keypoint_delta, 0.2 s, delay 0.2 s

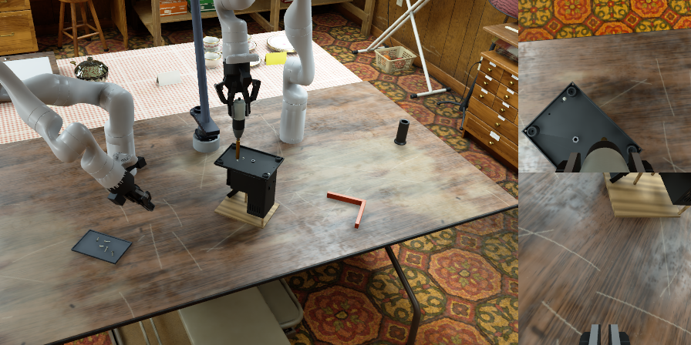R -273 1076 1316, 52 82 24, 75 -31 -58, 6. L -16 827 1459, 10 95 -29, -94 -1 -33, 36. Camera 1211, 3 58 81, 100 -5 0

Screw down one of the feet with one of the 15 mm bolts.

R470528478424531469440536476 L500499499533500513465500489
